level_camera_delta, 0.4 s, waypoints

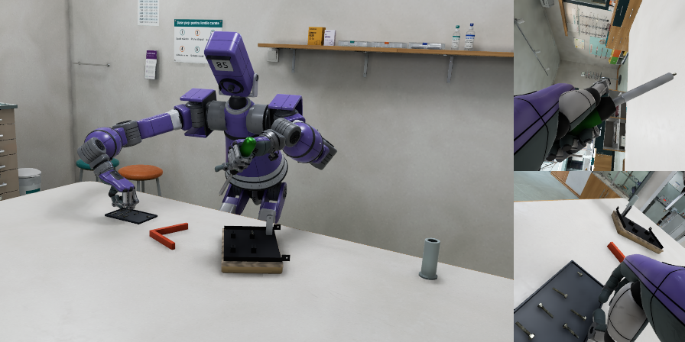R -415 532 1610, 3 100 -1, 93 -4 -36, 4, tips 17 34 106, 18 61 108, 7 44 74, -10 40 66. L -41 326 1310, -16 64 -75, 95 32 7, 0, tips 65 -95 79, 21 -30 71, 5 -28 60, -11 -25 55. Base. Camera 1324, 1 23 97, 100 -4 0

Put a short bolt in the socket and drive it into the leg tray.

R500500501500500500501t500500500i500500500m500500500r500500500 L594515439479465465500t500500501i500499495m500496498r499496495
